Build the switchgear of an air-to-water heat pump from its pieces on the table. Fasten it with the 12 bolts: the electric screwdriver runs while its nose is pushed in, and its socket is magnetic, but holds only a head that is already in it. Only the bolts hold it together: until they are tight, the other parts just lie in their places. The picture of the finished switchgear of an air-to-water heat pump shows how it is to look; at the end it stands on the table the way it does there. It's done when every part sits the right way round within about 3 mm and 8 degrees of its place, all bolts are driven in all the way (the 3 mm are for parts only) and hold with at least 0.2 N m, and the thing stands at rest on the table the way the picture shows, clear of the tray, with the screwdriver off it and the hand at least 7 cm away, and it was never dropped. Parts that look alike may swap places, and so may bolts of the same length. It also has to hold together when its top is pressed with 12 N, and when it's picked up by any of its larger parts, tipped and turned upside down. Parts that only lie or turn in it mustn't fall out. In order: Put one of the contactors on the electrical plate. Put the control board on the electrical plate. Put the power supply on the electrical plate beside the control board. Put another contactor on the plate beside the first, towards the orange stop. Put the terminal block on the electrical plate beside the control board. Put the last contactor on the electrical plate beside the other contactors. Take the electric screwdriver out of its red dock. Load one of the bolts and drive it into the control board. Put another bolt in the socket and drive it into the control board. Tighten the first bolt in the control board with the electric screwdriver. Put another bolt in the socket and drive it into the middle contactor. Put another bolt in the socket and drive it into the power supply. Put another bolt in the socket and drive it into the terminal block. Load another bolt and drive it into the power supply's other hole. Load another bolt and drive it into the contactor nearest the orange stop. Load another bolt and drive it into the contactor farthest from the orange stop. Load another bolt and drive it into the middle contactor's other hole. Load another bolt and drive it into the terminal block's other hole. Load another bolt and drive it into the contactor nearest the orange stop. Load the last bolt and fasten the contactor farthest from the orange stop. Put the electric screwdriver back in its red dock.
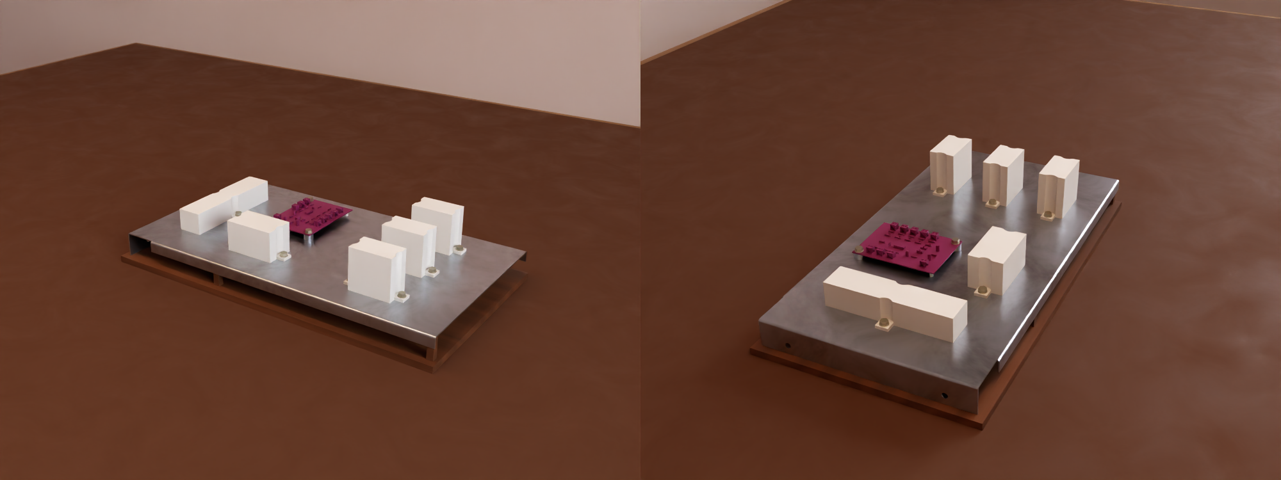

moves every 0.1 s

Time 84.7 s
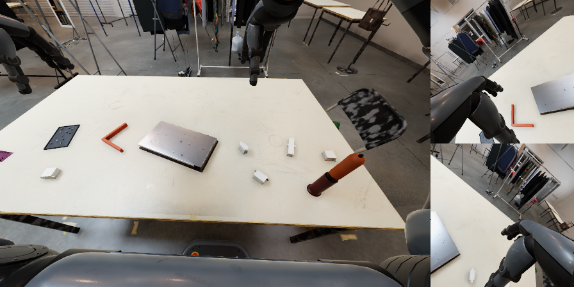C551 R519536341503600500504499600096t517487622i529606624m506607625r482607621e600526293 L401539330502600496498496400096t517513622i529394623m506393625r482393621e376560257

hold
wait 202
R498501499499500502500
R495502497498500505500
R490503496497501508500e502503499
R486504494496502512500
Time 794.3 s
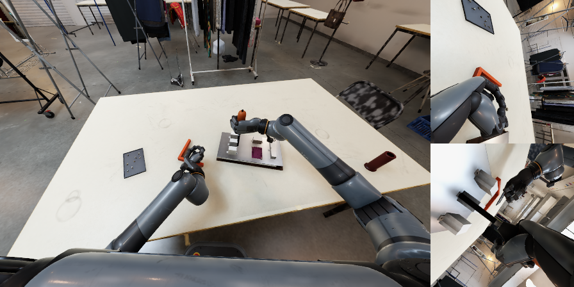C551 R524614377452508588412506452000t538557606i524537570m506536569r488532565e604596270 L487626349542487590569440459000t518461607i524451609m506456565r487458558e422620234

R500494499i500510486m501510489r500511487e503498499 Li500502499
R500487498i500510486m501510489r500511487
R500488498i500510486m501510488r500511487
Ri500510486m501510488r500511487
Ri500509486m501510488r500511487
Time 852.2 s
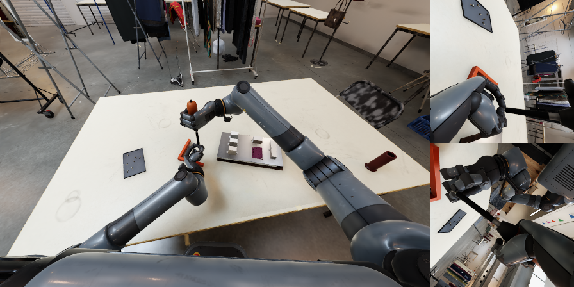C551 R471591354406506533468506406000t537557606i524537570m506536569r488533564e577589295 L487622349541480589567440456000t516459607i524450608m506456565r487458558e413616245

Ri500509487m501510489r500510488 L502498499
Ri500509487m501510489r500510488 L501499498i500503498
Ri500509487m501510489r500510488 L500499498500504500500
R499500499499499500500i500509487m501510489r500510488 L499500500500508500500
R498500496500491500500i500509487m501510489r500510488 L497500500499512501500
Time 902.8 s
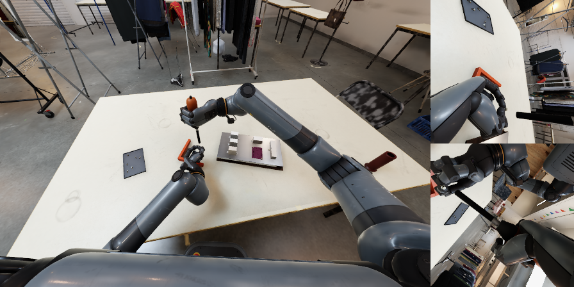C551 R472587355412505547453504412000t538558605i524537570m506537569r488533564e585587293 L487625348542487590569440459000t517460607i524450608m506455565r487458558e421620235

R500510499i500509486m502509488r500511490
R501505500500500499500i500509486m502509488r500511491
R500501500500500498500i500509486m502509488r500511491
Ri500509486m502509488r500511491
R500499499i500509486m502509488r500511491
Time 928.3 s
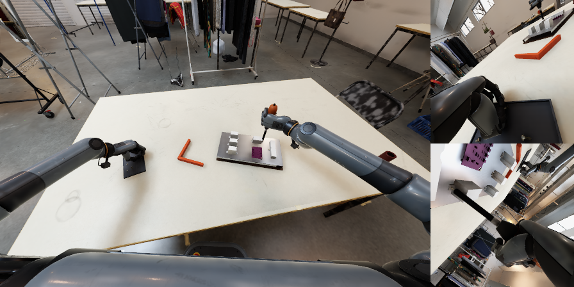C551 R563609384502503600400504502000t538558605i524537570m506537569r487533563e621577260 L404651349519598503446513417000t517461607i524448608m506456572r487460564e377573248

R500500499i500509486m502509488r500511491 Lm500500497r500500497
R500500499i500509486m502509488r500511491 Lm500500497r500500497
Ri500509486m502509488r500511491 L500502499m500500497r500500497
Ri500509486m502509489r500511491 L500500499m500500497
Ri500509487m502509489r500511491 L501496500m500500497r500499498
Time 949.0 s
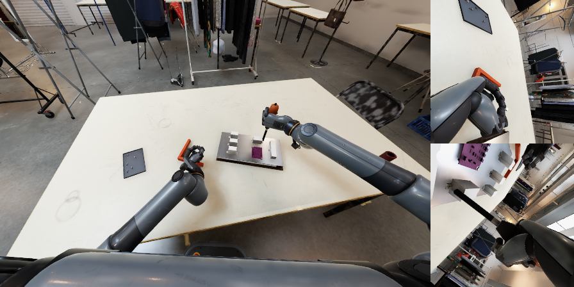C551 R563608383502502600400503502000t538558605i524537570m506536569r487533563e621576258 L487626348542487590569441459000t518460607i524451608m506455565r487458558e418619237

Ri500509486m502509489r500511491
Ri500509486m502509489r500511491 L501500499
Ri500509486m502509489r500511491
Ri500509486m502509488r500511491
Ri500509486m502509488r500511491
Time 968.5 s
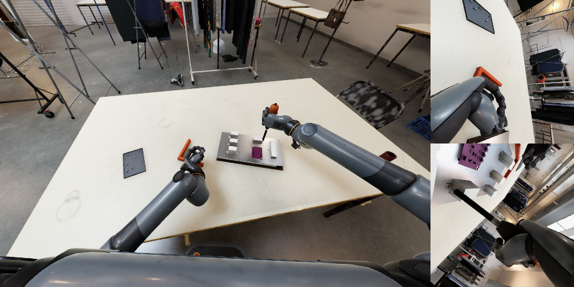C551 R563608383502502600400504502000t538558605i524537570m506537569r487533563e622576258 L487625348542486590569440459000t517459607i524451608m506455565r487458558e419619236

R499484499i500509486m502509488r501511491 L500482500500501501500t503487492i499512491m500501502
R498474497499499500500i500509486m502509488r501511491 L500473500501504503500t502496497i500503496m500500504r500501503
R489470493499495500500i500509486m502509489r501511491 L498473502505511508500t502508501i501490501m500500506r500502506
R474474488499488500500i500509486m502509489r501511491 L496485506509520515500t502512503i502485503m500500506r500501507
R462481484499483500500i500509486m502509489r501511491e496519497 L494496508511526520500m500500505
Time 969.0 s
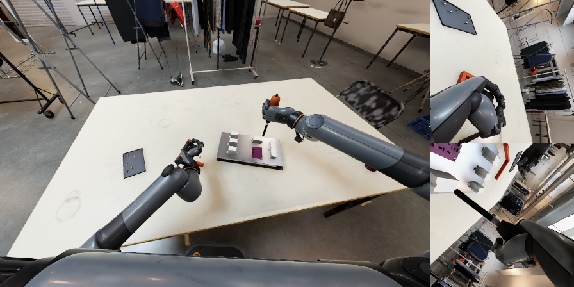C551 R557596380494502600400504494000t538558605i524537570m506536569r487533563e624567260 L487615349557487581568452444000t516461606i525446607m506456572r487460565e409614240

R458486481499482501500i500509486m502509489r501511491e494523499 L493501508513529522500t501507502
R458487479500481501500i500509486m502509489r501511491e493520502 L494502508513530523500
R458486476500481500500i500509486m502509489r501511491 L495503508512530523500
R458485476500481500500i500509486m502509489r501511491 L496502508513530523500
R456487478499480500500i500509486m502509489r501511491e490510515 L496501508513530523500e478457530
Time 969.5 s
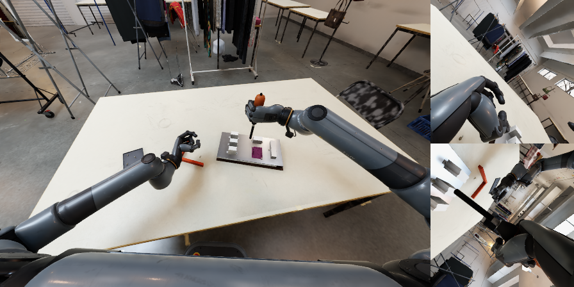C551 R534589368461502592408503460000t538558605i524537570m506536569r487533563e621577261 L485618350593506537538494408005t517468608i525439609m506456575r487459567e387592252

R455488480499480500500i500509486m502509489r501511491 L497501509512530523500
R456489481499481500500i500509486m502509488r501511491e486508522 L497501510512530524500
R457488481500481500500i500509486m502509488r501511491 L498501509513530524500
R458486480500481500500i500509486m502509489r501511491e483504525 L499501509513530523500
R457486479499481500500i500509486m502509489r501511491 L500501508512530523500
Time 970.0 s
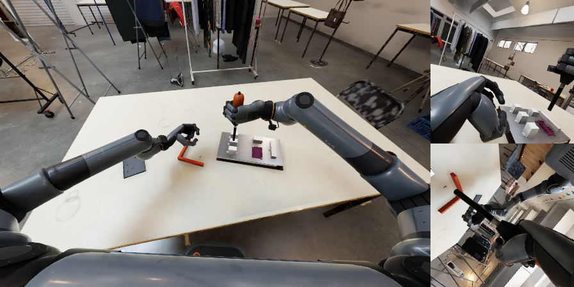C551 R510582358431502572428503431000t538558605i524537570m506536569r487533563e613581272 L481621353590543490479521404005t517468608i525439609m506456575r487459567e385578267

R457487480499481500500i500509486m502509489r501511491e478501528 L501501508512529523500
R459490482499482500500i500509486m502509489r501511491 L501501508513529523500
R464491484499484500500i500509486m502509489r501511491 L502500506513529523500
R472494487500488499500i500509486m502509489r501511491e482499520 L502500505513529524500
R482495491500492499500i500509486m502509489r501511492 L503500505512529524500
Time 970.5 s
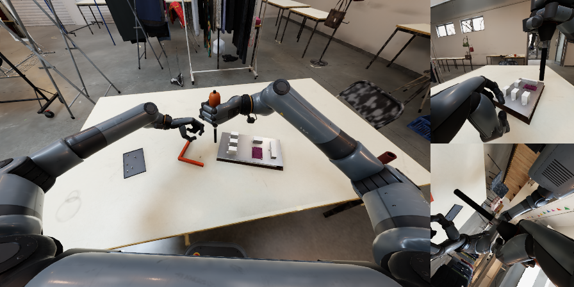C551 R490577349412502548452503412000t538558605i524537570m506536569r487533563e601582285 L479623358549580466425519437005t517468608i525439609m506456575r487459567e394573285

R491497495499495500500i500509486m502509489r501511492 L503501504512529523500
R497498498i500509486m502509489r501511491 L504502503512529522500
R500499499500499499500i500509486m502509488r501511491 L503507502511525520500e524486525
R500499499i500509486m502509488r501511491 L502515502509519515500
Ri500509486m502509488r501511491 L501519501506512510500
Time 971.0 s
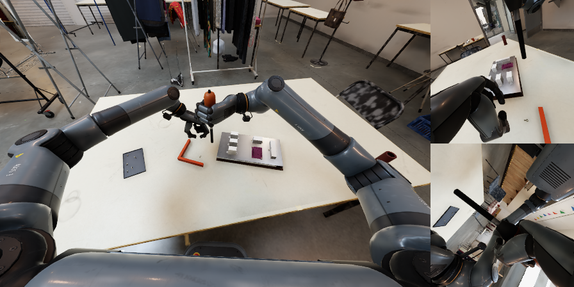C551 R487577347410502544456503410000t538558605i524537570m506537569r487533563e598582287 L477626362499596472402494481005t517468608i525439609m506456575r487459567e406568299

Ri500509486m502509489r501511491 L500518500
Ri500509486m502509489r501511491 L500512500
Ri500509486m502509489r501511491 L500506500
Ri500509486m502509488r501511491
Ri500509486m502509488r501511491
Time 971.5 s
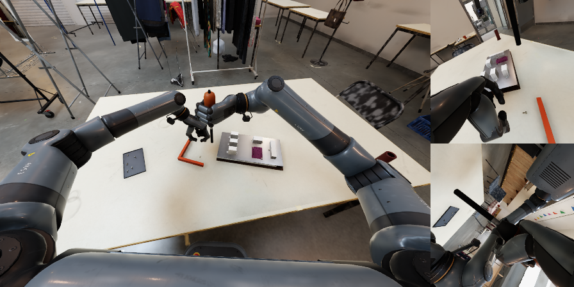C551 R487577347410502544456502410000t538558605i524537570m506536569r487533563e599582287 L478632362494597475402491485005t517468608i525439609m506456575r487459567e409569300

Ri500509486m502509489r501511491
Ri500509486m502509489r501511491
Ri500509486m502509489r501511491
Ri500509486m502509489r501511491
Ri500509486m502509489r501511491
Ri500509486m502509488r501511491
R500499500500500499500i500509486m502509488r501511491
Ri500509486m502509489r501511491
Ri500509486m502509489r501511491
Ri500509486m502509489r501511491
Ri500509486m502509489r501511491
Ri500509486m502509489r501511491
Ri500509486m502509488r501511491
Ri500509486m502509488r501511491
Ri500509486m502509489r501511491
Ri500509486m502509489r501511491
Ri500509486m502509489r501511491
Ri500509486m502509489r501511491
Ri500509486m502509489r501511491
Ri500509486m502509489r501511491
Ri500509486m502509488r501511491
Ri500509486m502509488r501511491
Ri500509486m502509489r501511491
Ri500509486m502509489r501511491
Ri500509486m502509489r501511491
Ri500509486m502509489r501511491
Ri500509486m502509489r501511491
Ri500509486m502509489r501511491
Ri500509486m502509488r501511491
Ri500509486m502509488r501511491
Ri500509486m502509489r501511491
Ri500509486m502509489r501511491
Ri500509486m502509489r501511491
Ri500509486m502509489r501511491
Ri500509486m502509489r501511491
Ri500509486m502509489r501511491
Ri500509486m502509488r501511491
Ri500509486m502509488r501511491
Ri500509486m502509489r501511491
Ri500509486m502509489r501511491
Ri500509486m502509489r501511491
Ri500509486m502509489r501511491
Ri500509486m502509489r501511491
Ri500509486m502509489r501511491
Ri500509486m502509488r501511491
Ri500509486m502509488r501511491
Ri500509486m502509489r501511491
Ri500509486m502509489r501511491
Ri500509486m502509489r501511491
Ri500509486m502509489r501511491
Ri500509486m502509489r501511491
Ri500509486m502509489r501511491
Ri500509486m502509488r501511491
Ri500509486m502509488r501511491
Ri500509486m502509489r501511491
Ri500509486m502509489r501511491
Ri500509486m502509489r501511491
Ri500509486m502509489r501511491
Ri500509486m502509489r501511491
Ri500509486m502509489r501511491
Ri500509486m502509488r501511491
Ri500509486m502509488r501511491
Ri500509486m502509489r501511491
Ri500509486m502509489r501511491
Ri500509486m502509489r501511491
Ri500509486m502509489r501511491
Ri500509486m502509489r501511491
Ri500509486m502509489r501511491
Ri500509486m502509489r501511491
Ri500509486m502509488r501511491
Ri500509486m502509488r501511491
Ri500509486m502509489r501511491
Ri500509486m502509489r501511491
Ri500509486m502509489r501511491
Ri500509486m502509489r501511491
Ri500509486m502509489r501511491
Ri500509486m502509489r501511491
Ri500509486m502509489r501511491
Ri500509486m502509488r501511491
Ri500509486m502509488r501511491
Ri500509486m502509489r501511491
Ri500509486m502509489r501511491
Ri500509486m502509489r501511491
Ri500509486m502509489r501511491
Ri500509486m502509489r501511491
Ri500509486m502509489r501511491
Ri500509486m502509489r501511491
Ri500509486m502509488r501511491 L500501499
Ri500509486m502509488r501511491 L501505497
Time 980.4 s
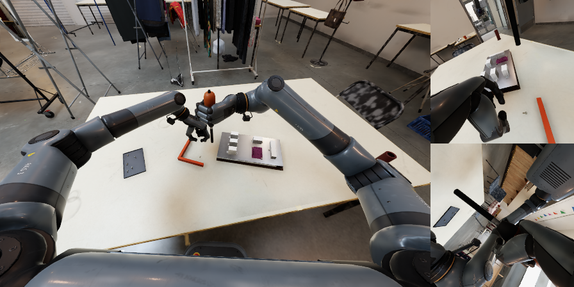C551 R487577347410502544456503410000t538558605i524537570m506536569r487533563e599582287 L478632362495597475402491485005t517468608i525439609m506456575r487459567e408569300

Ri500509486m502509489r501511491 L502510494
Ri500509486m502509489r501511491 L502514492500499500500
Ri500509486m502509489r501511491 L502517491
Ri500509486m502509489r501511491 L502518490500499500500
Ri500509486m502509489r501511491 L502518489500499500500
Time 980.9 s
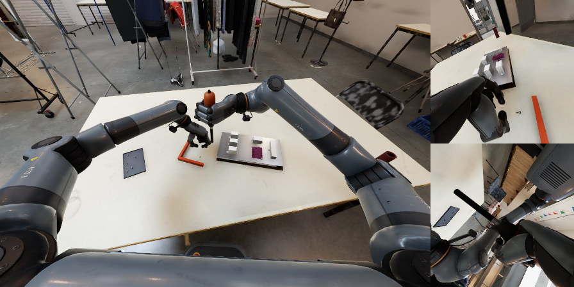C551 R487577347410502544456503410000t538558605i524537570m506537569r487533563e599582287 L479640358495596474402490484005t517468608i525439609m506456575r487459567e408573298

Ri500509486m502509489r501511491 L501518489500498500500
Ri500509486m502509489r501511491 L500518489
Ri500509486m502509489r501511491 L501515492
Ri500509486m502509488r501511491 L501513495
Ri500509486m502509488r501511491 L501509497
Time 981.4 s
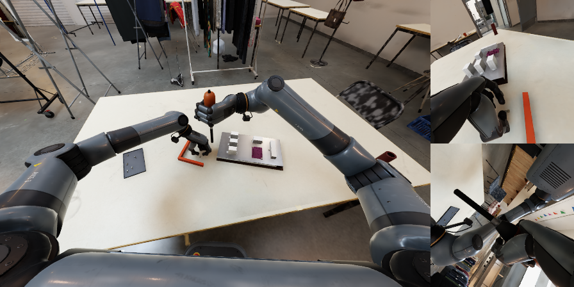C551 R487577347410502544456503410000t538558605i524537570m506536569r487533563e599582287 L479648354495596474402490482005t517468608i525439609m506456575r487459567e407577295

Ri500509486m502509489r501511491 L500507498
Ri500509486m502509489r501511491 L500505499
Ri500509486m502509489r501511491 L500504500
Ri500509486m502509489r501511491 L500502500e499498501
Ri500509486m502509489r501511491
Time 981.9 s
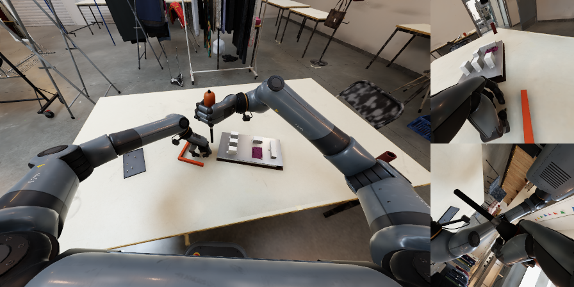C551 R487576347410502544456503410000t538558605i524537570m506537569r487533563e599582288 L479651353495597474402491482005t518468608i525439609m506456575r487459567e407577295

Ri500509486m502509489r501511491
Ri500509486m502509489r501511491
Ri500509486m502509488r501511491 Lt500496500i500504500
Ri500509486m502509488r501511491 Lt500494500i500505500
Ri500509486m502509489r501511491 Li500505500
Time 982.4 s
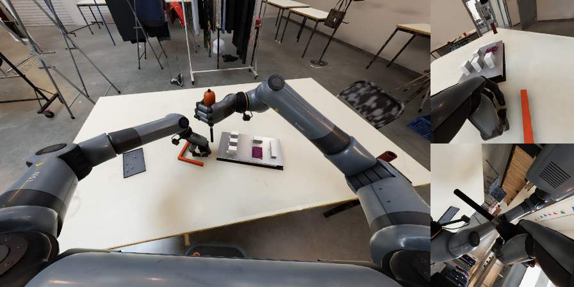C551 R487576347410502544456503410000t538558605i524537570m506536569r487533563e599582287 L479650353495597474402491482000t518464608i525443609m506456575r487459567e407577296

Ri500509486m502509489r501511491 Li500505500
Ri500509486m502509489r501511491 Lt500498500i500505500
Ri500509486m502509489r501511491 Lt500497500i500505500
Ri500509486m502509489r501511491
Ri500509486m502509489r501511491 L500498500t500496500
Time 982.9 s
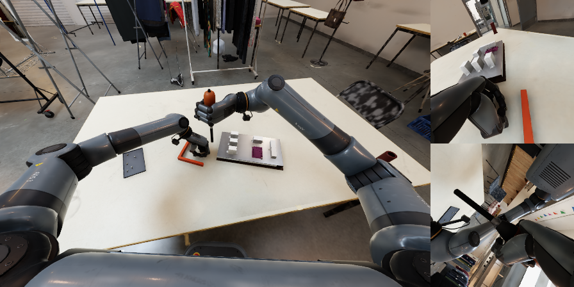C551 R487576347410502544456503410000t538558605i524537570m506537569r487533563e599582288 L479650353495596474402491482000t518461608i524449609m506456575r487459567e407577296

Ri500509486m502509489r501511491 L500495500t499500500i500501499
Ri500509486m502509489r501511491 L500492500t500499498i500504497m500500499r500500498
Ri500509486m502509488r501511491 L499489499t501498498m500500497r500500497
Ri500509486m502509488r501511491 L499485499i500504498r500500497
Ri500509486m502509489r501511491 L499484500t501497499m500500497r500500497
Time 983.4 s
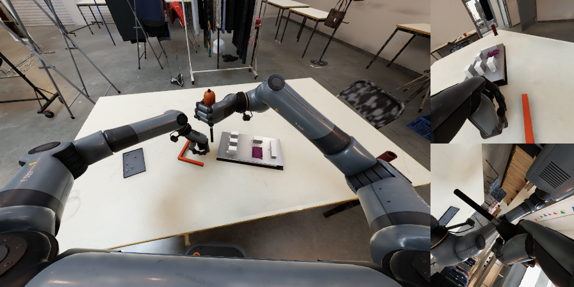C551 R487576347410502544456503410000t538558605i524537570m506536569r487533563e599582287 L479645353495597474402491482000t517461607i524450609m506456572r487459564e405575295

Ri500509486m502509489r501511491 L500486500m500500497r500500497
Ri500509486m502509489r501511491 L501490499m500500497r500500497
Ri500509486m502509489r501511491 L500494499m500500497r500500497
Ri500509486m502509489r501511491 Lm500500497
Ri500509486m502509489r501511491 Lm500500497r500499498
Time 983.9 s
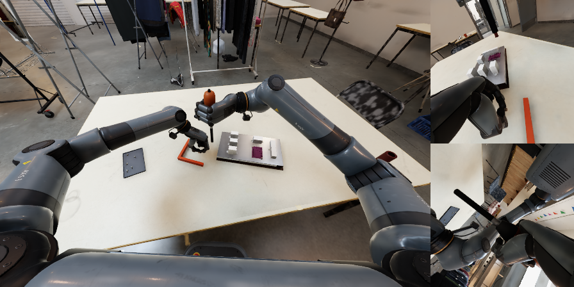C551 R487576347410502544456503410000t538558605i524537570m506537569r487533563e599582287 L479641353495596474402491482000t517461607i524450609m506456567r487459559e404573295

Ri500509486m502509489r501511491 Lm500499498
Ri500509486m502509489r501511491 Lr500499499
Ri500509486m502509488r501511491
Ri500509486m502509488r501511491
Ri500509486m502509489r501511491
Ri500509486m502509489r501511491
Ri500509486m502509489r501511491
Ri500509486m502509489r501511491
Ri500509486m502509489r501511491
Ri500509486m502509489r501511491
Ri500509486m502509489r501511491
Ri500509486m502509489r501511491
Ri500509486m502509488r501511491
Ri500509486m502509488r501511491
Ri500509486m502509489r501511491
Ri500509486m502509489r501511491
Ri499509486m502509489r501511491
Ri499509486m502509489r501511491
Ri499509486m502509489r501511491
Ri499509486m502509489r501511491
Ri499509486m502509489r501511491
Ri499509486m502509489r501511490
Ri499509486m502509488r501511490 Lt502497499
Ri499509486m502509489r501511491
Ri499509486m502509489r501511491 L500495500
Ri499509486m502509489r501511491 L500489500
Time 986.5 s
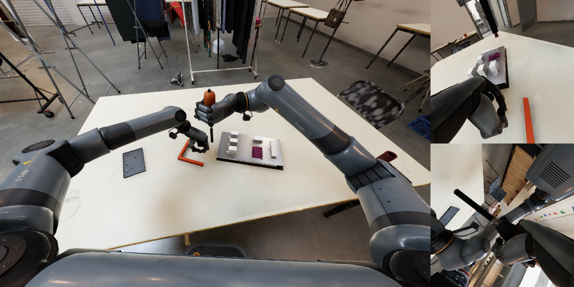C551 R487576347410502544456503410000t538558605i524537569m506536569r487533563e599582287 L479641353495596474402491482000t517461607i524450609m506455565r487458558e404573295

Ri499509486m502509489r501511491 L500481500
Ri499509486m502509489r501511491 L501474500500498499500
Ri499509486m502509489r501511491 L499474500497491493500e488490493
Ri499509486m502509489r501511491 L496479499493483486500
Ri499509486m502509489r501511491 L495488499490476481500
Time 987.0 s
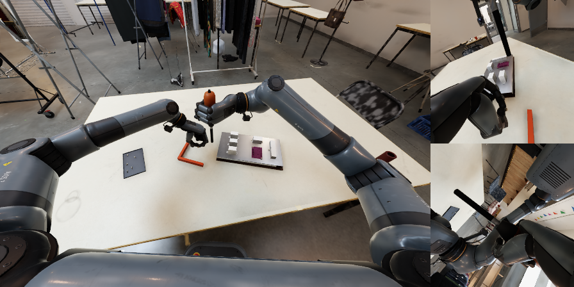C551 R487577347410502544456503410000t538558605i524537569m506536569r487533563e598582287 L479630353509595470405499470000t517461607i524450609m506455565r487458558e398569292

Ri499509486m502509489r501511491 L496496499488473478500
Ri499509486m502509489r501511491 L496501499487471477500
Ri499509486m502509489r501511491 L496502499487470477500
Ri499509486m502509489r501511491 L497502497488471477500e484512468
Ri499509486m502509489r501511491 L497502496488471477500
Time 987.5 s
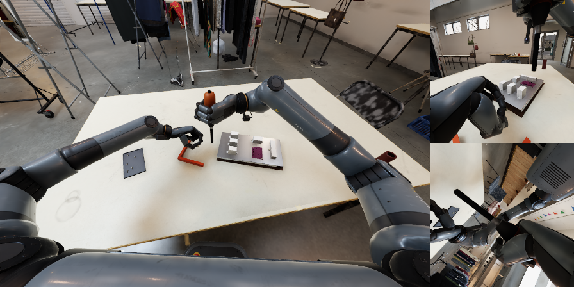C551 R487577347410502544456503410000t538558605i524537569m506536569r487533563e599582287 L480629350562573470439521424000t517461607i524450609m506455565r487458558e389576276

Ri499509486m502509489r501511491 L498502496488470477500
Ri499509486m502509489r501511491 L498503495488470477500
Ri499509486m502509489r501511491 L499503495488471476500
Ri499509486m502509489r501511491 L500503495488471476500
Ri499509486m502509489r501511491 L501502495488470477500
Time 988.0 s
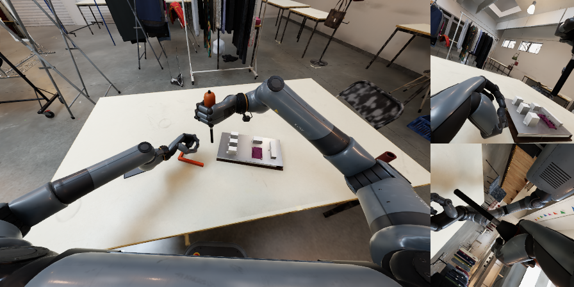C551 R487577347410502544456503410000t538558605i524537569m506536569r487533563e599582287 L482629348594534502497515401000t518461607i524450609m506455565r487458558e386586259

Ri499509486m502509489r501511491 L502502494488470477500
Ri499509486m502509489r501511491 L502502494488471477500e516535469
Ri499509486m502509489r501511492 L503502494488471477500
Ri499509486m502509489r501511492 L504501495488470477500
Ri499509486m502509489r501511491 L505500496488470477500
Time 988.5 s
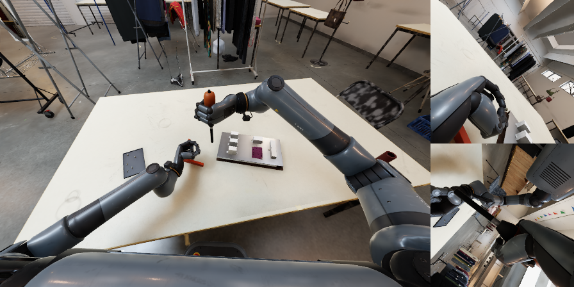C551 R487577347410502544456503410000t538558605i524537570m506537569r487533563e599582287 L485627347586500551550482415000t518461607i524450609m506455565r487458558e395603243

Ri499509486m502509489r501511491 L506500496488471477500
Ri499509486m502509489r501511491 L506499496489472478500t501497498
Ri499509486m502509489r501511491 L506499496490476481500
Ri499509486m502509489r501511491 L505499497492480484500
Ri499509486m502509489r501511491 L504499498494485489500
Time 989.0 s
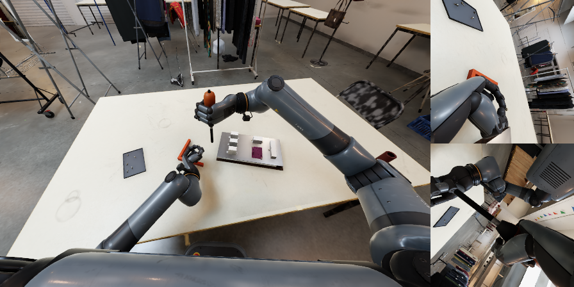C551 R487577347410502544456503410000t538558605i524537570m506537569r487533563e599582287 L487625348550487585568445451000t518461607i524450609m506455565r487458558e419619232

Ri499509486m502509489r501511491 L502500499496490493500
Ri499509486m502509489r501511491
Ri499509486m502509489r501511491 L500499500500499499500
R497501501i499509486m502509489r501511491
R493504503500501499500i499509486m502509489r501511491
